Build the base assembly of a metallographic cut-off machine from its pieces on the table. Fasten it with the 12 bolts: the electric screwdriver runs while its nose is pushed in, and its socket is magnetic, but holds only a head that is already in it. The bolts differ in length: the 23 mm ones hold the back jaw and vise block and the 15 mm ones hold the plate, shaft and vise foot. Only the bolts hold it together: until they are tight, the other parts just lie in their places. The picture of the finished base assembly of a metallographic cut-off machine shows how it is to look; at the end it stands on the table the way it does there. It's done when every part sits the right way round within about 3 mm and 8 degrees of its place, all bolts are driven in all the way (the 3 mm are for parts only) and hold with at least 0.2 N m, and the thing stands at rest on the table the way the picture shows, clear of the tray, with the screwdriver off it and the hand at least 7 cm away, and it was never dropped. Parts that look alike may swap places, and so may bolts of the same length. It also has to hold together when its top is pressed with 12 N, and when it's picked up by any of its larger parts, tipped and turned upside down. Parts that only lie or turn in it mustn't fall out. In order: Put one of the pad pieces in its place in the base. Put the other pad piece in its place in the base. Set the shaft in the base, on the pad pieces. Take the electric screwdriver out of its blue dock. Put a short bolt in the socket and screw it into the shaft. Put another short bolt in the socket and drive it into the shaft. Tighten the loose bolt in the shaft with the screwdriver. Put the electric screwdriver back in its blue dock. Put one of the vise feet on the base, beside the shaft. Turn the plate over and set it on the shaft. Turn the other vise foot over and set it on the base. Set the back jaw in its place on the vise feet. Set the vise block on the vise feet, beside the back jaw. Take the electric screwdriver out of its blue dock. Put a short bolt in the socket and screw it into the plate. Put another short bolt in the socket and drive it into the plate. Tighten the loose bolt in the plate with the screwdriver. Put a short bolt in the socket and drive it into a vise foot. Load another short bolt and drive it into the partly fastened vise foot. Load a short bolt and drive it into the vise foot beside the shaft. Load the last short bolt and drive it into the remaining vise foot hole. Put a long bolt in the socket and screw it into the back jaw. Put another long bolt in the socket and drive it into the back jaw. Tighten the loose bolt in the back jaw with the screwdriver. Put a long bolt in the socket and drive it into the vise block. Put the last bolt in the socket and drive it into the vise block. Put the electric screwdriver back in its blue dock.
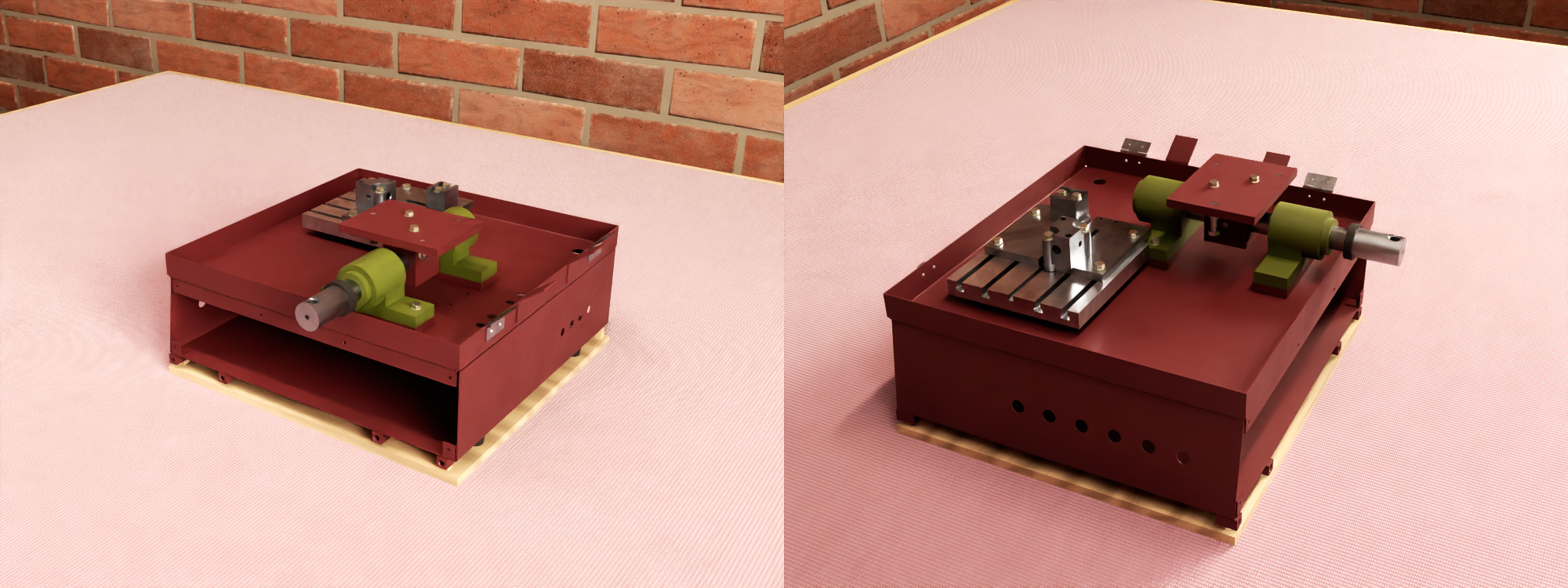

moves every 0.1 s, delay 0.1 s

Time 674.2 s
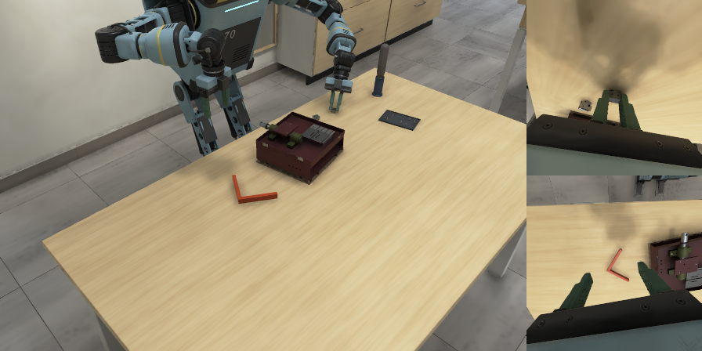C539 R461688562500600500557500582080e386640580 L572754676481582446594500467019e573683778

L495467485496513493500
L491465475493522488500
L487474466490530484500e509503476
L485483461488534481500
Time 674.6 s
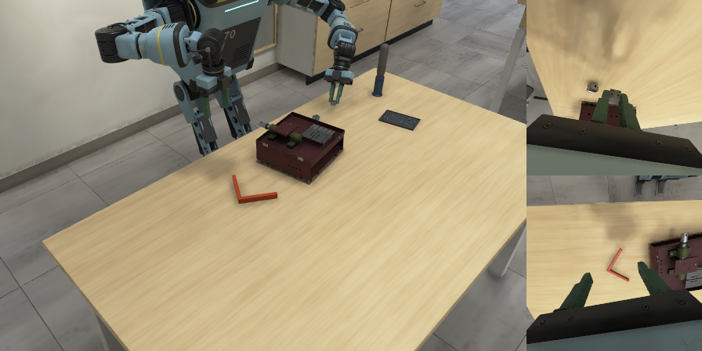C539 R461688562500600500557500582080e386640580 L570740668479580445583485446019e575681776

L486488460487536479500
L487488461486535479500
L488489462485534478500
L488488462484534478500
